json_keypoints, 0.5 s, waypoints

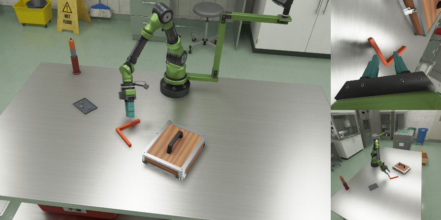R 330 -191 67, 56 15 -82, 72 40 57, 42. Camera 1494 81 1092, -76 -7 -64, -11 99 3
{"arm": {"points": [263.1, -209.1, 164.9, 307.8, -203.5, 49.4, 352.7, -178.7, 84.7]}}

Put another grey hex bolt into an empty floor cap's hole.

{"arm": {"points": [247.1, -247.0, 155.6, 295.9, -239.6, 41.9, 345.0, -247.4, 79.5]}}
